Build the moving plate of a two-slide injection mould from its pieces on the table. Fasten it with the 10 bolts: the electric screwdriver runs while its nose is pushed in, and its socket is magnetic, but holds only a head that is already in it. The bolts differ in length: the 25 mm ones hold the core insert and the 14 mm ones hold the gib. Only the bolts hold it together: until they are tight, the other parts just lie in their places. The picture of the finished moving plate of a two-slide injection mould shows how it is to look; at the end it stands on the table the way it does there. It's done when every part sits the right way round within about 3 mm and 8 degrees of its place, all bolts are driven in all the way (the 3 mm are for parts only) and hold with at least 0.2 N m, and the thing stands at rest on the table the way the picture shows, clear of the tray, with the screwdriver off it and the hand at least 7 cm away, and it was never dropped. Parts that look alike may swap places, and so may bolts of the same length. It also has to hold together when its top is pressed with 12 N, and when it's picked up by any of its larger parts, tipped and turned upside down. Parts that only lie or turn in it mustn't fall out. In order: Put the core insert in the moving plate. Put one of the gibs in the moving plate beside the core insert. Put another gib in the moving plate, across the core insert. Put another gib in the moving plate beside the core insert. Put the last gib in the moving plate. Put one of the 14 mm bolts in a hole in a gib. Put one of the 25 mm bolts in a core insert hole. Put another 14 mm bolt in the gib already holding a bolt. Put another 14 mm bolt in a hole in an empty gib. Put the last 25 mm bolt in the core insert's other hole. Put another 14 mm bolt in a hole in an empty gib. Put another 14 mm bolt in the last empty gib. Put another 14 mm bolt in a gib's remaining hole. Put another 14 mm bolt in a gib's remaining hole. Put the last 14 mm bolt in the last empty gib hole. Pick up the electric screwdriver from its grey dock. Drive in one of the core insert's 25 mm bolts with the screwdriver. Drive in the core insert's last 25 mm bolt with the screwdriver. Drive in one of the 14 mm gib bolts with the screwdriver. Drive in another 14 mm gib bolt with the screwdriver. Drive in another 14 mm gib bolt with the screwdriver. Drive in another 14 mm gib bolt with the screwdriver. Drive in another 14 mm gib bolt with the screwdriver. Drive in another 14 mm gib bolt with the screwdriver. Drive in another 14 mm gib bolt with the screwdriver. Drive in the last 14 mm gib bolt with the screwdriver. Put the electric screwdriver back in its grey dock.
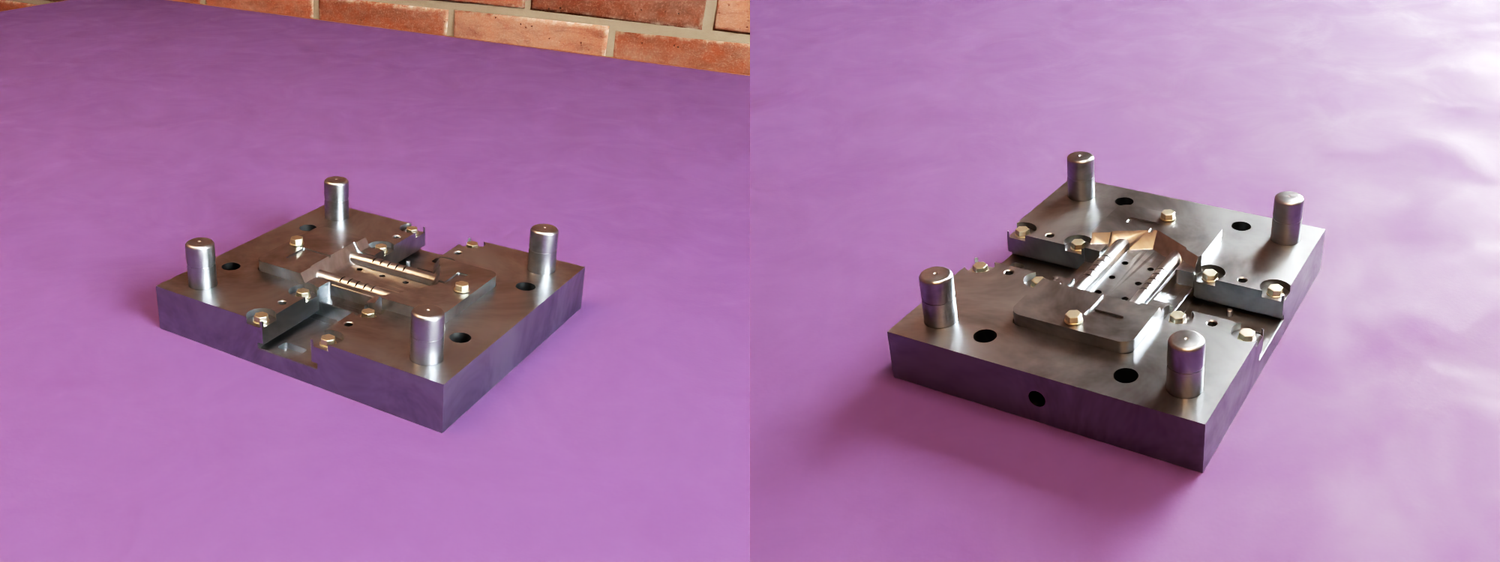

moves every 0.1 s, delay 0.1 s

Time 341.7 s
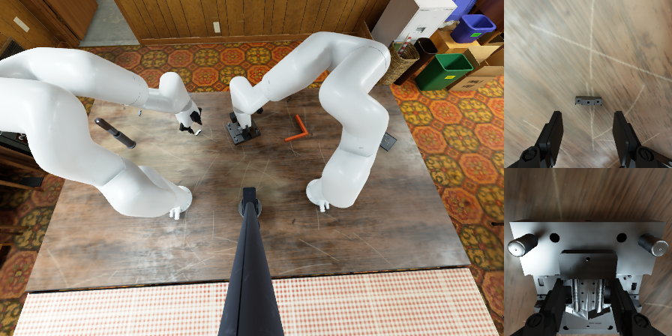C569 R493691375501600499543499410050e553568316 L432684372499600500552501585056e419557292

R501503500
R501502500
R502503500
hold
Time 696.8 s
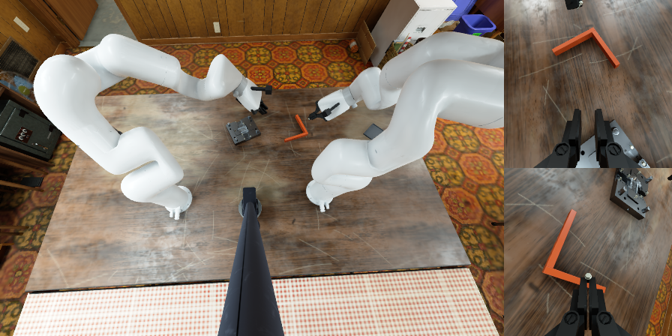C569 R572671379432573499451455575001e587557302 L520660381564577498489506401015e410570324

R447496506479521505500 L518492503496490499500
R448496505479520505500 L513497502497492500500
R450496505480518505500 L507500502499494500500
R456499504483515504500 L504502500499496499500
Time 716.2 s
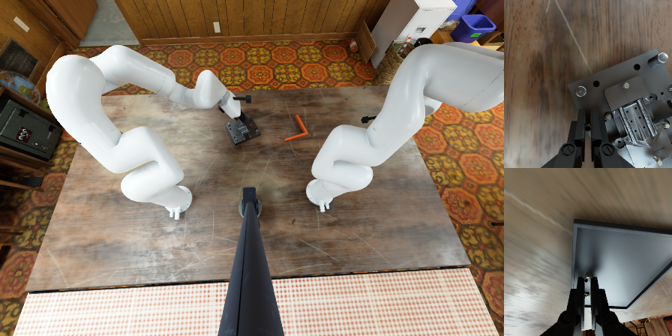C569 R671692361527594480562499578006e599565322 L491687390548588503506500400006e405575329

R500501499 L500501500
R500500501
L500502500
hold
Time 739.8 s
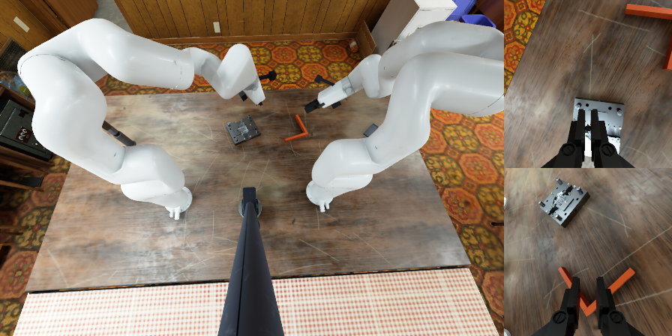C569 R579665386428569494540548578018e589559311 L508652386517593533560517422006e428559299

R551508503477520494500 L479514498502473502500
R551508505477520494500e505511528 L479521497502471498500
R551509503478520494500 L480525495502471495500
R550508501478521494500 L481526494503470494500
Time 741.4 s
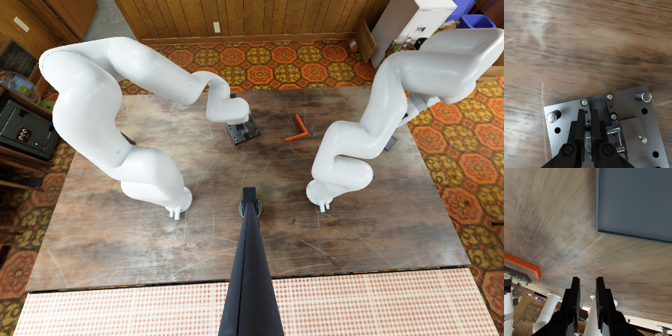C569 R659678364444581482556521420018e607579340 L485684381488588547597500525006e429562309

R534509482486519493500
R527510486488515494500
R518510491492509496500
R512510493495506498500
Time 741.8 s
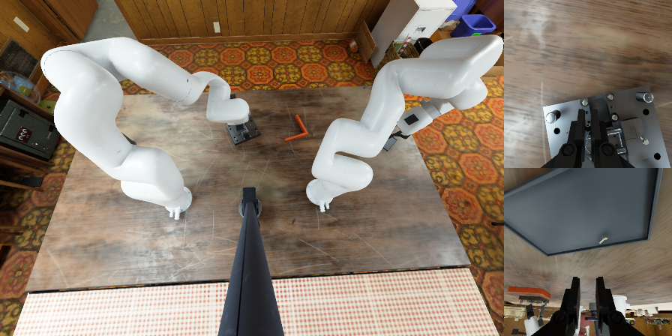C569 R671682357446582480537502407018e612586343 L485684381488588547597500525006e430562309

R506509497
R502507500500501499500
R499506501
R500504499
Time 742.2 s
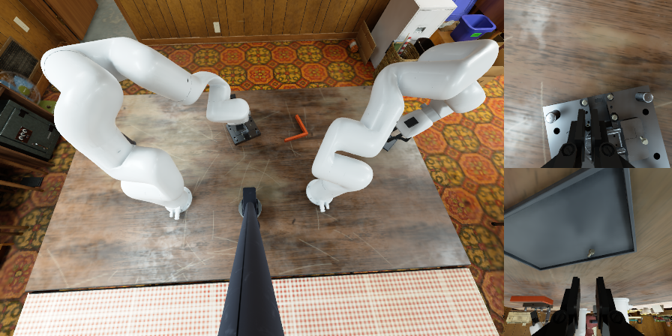C569 R673685356447582480534499406018e614588344 L485684381488588547597500525006e430562309

hold
hold
R500500501
hold
hold
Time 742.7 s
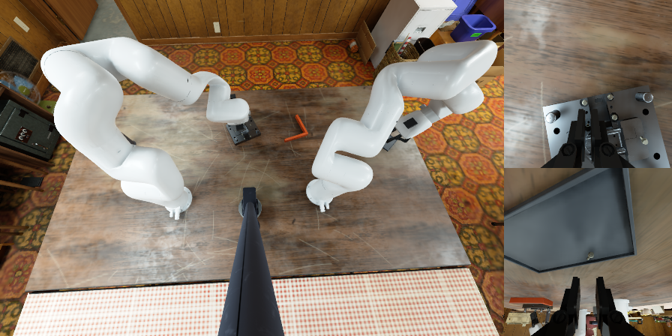C569 R673685357447582480535500406018e614588344 L485684381488588547597500525006e430562309

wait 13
R500501500500500500491 L500501500
R500503500 L500503500
R500505499 L500504501
R501506499 L500504501
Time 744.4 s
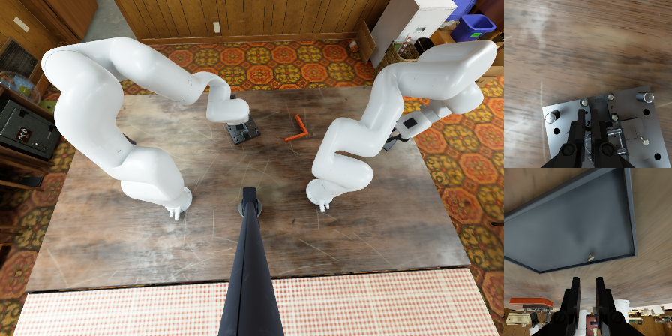C569 R673686357447582480535500406010e614589345 L485685381488588547597500525006e430563310

R501507499 L500503501
R501507500 L500502500
R500507500 L500501500
R501505499 L500501501
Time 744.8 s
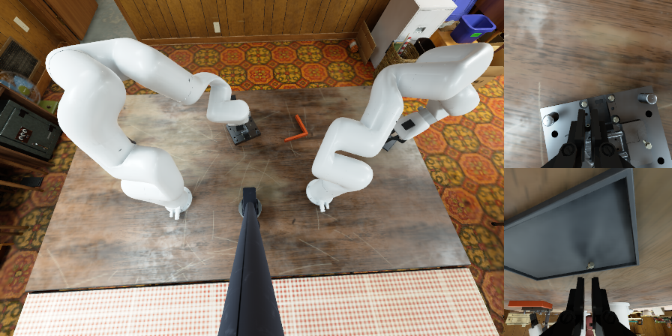C569 R673689356447582480535500406008e615590345 L485686381488588547597500525006e430563311

R500504500 L499502501
R500503500 L498502500
R499503501 L498502498
R500502500 L499502497
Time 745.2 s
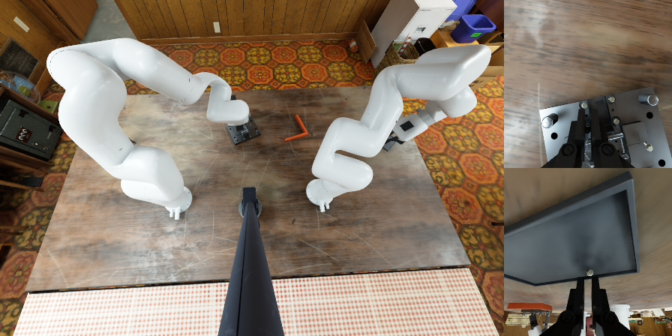C569 R673691356447582480535500406008e615591346 L485687381488588547597500525006e430563311

R500502500500501500500
R500502500 L501502498
R500502500 L502502499
R500502500 L502501500
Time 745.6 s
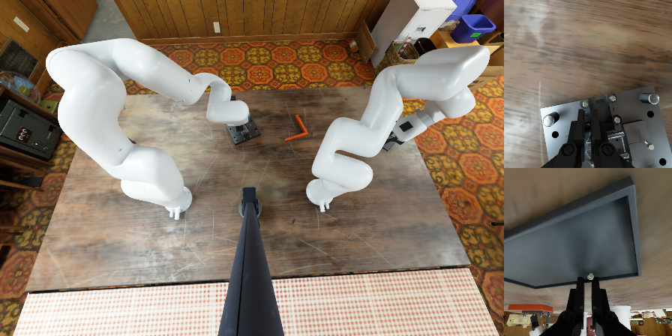C569 R673692356447582480534500406008e615591346 L485687381488587547597500525006e430563311

R500502500
L500500501
L499501501
hold
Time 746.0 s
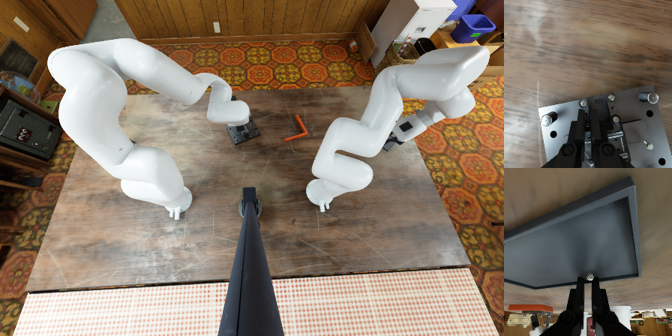C569 R673692356446582480534500406008e615591346 L485687381488588547597500524006e430563312

L499501500
hold
R500501500 L500501499
hold
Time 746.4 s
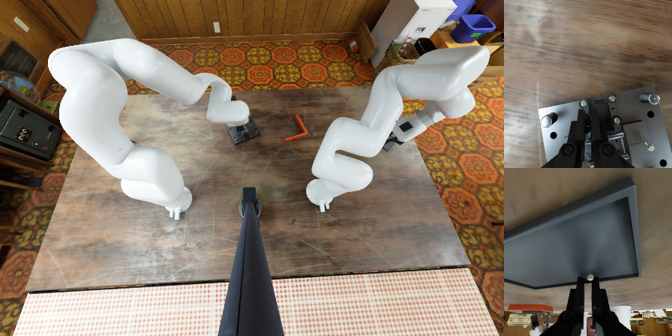C569 R673692356446582480534500406008e615591346 L485687381488588547597500525006e430564312

hold
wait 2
R500501500500500500495
L500501500
hold
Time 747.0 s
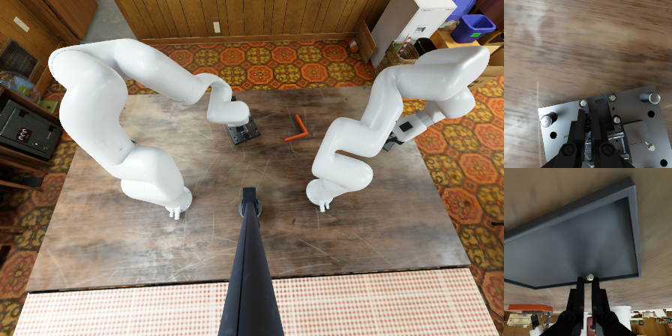C569 R673692356446582480534500406008e615591346 L485688381488588547597500525006e430564312

L500501500
L500501500
R500501500500500500493
L500502500
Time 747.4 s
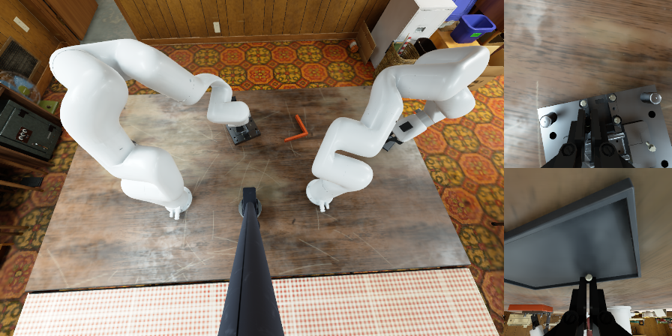C569 R673692356447582480534500406002e616591346 L485688381488588547597500525006e430564312

hold
L500501500
hold
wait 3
Re501497497 Le510498493
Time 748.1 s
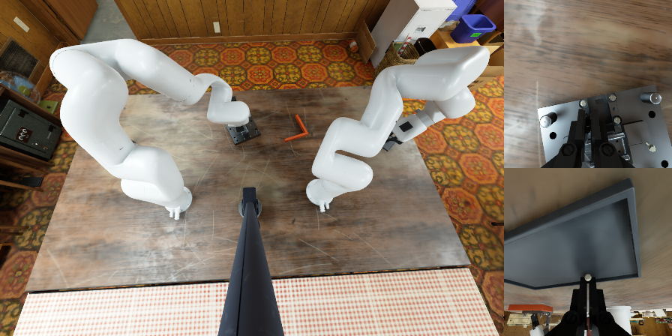C569 R673692356446582480534500406002e616591346 L485688381488588547597500525006e430564312

hold
hold
hold
L499501500
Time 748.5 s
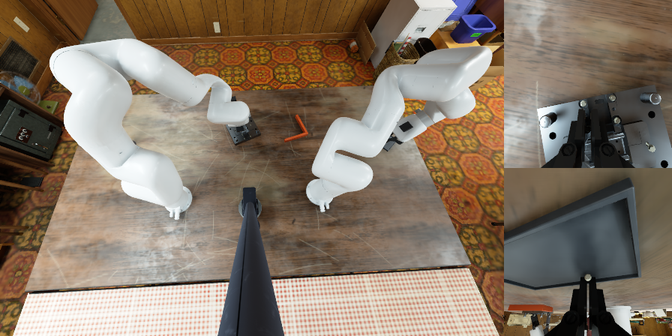C569 R673692356447582480534500406002e616591345 L485688381488588547597500525006e433563310

hold
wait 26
L499501500500500500514
R500498500 L499501500500500500506
R500494500
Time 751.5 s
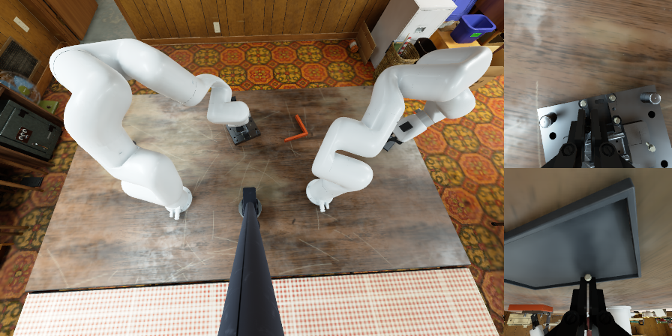C569 R673692356446582480534499406002e616591345 L485688381488588547597500525006e433563310

R499489500
R498485500501499500500
R492482501503496501500
R486480503505493503500
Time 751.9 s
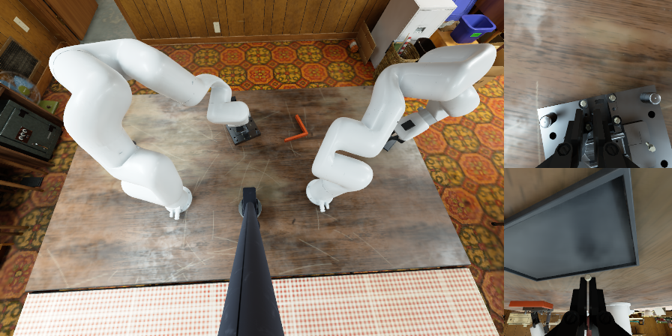C569 R672687356447582481535501406002e614587343 L485688381488588547597500525012e433563310

R476483505508489504500
R467487507511484506500
R460491509514481507500 L500500500
R453494509517479508500 L500498499
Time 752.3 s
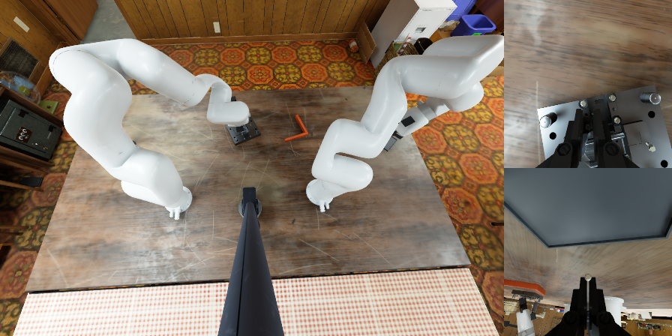C569 R661680359445581482552516416002e607578338 L485688381488588547597500525012e433563310

R451494509519477508500 L501492499500501500500
R448494510519476508500 L502486500499503501503
R449495511519477508500 L504481501498507502500
R451496511520478507500 L506478500497511503500
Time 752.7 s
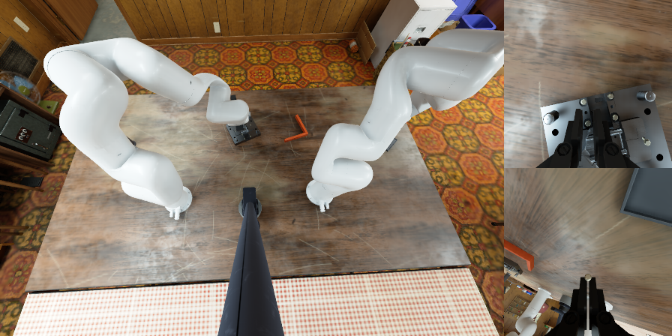C569 R639678363441579484572543446002e599568328 L485684381489588546598502521012e431561306

R451496511520478507500 L511473501497516504500
R449494511521478507500 L514472501496521506500
R449494510520478507500 L516472501496525507500
R449493509521478507500 L517469502496527507500
